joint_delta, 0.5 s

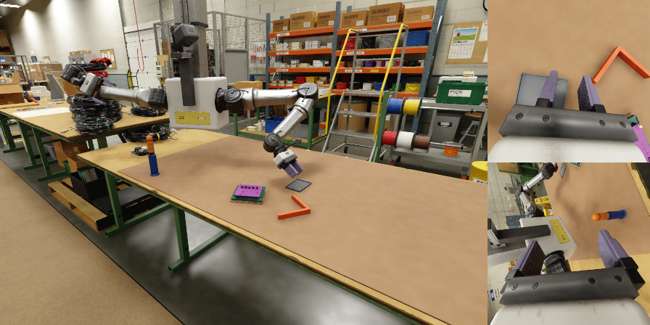R joints 126 77 -104 114 -21 78 6, 365 -280 426, -20 84 -50, 44 -38 -82, 92. L joints 52 101 -90 130 19 -78 -56, 298 598 88, 31 70 -64, 92 -39 2, 37. Torso joints 260. Base. Camera 1393 707 537, -89 -29 -35, -30 96 -2

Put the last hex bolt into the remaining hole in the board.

R499500499500499500499500 L453513443463311625525502 B500500500
